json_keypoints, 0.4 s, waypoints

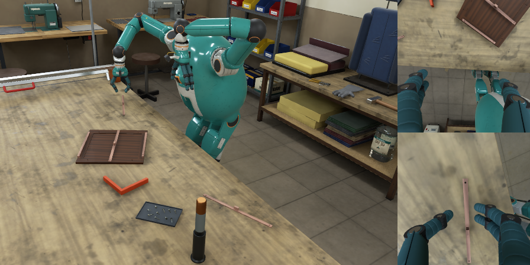R 350 -392 66, 0 0 -100, -93 36 0, 38, tips 0 -28 145, 12 27 147, -12 27 146. L 330 290 339, 0 0 -100, 0 -100 0, 126, tips 0 75 145, 12 -74 147, -12 -74 147. Base. Camera 1108 1598 890, -50 -73 -47, -84 54 5
{"right": {"points": [350.1, -392.2, 185.9, 376.9, -402.4, 65.8, 322.7, -381.3, 66.0], "thumb": [0.0, -28.2, 145.2], "index": [11.5, 27.1, 146.6], "middle": [-11.5, 27.3, 146.3]}, "left": {"points": [330.7, 289.9, 459.5, 330.2, 216.7, 339.6, 330.1, 362.8, 339.4], "thumb": [0.0, 75.1, 145.4], "index": [11.5, -74.1, 146.5], "middle": [-11.5, -74.1, 146.5]}, "base": [0.0, 0.0, 0.000]}

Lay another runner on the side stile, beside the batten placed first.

{"right": {"points": [347.5, -393.8, 159.2, 353.4, -396.1, 38.9, 334.5, -389.0, 39.5], "thumb": [0.0, -5.9, 138.2], "index": [11.5, 8.3, 141.8], "middle": [-11.5, 9.2, 141.9]}}
